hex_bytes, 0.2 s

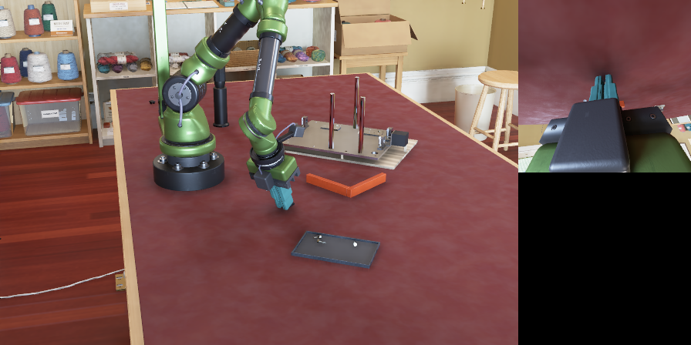R 46 598 1336, 25 91 34, -81 0 59, 6. Camera 617, 0 37 93, 100 1 0

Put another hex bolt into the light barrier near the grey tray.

800800800800800800DF2
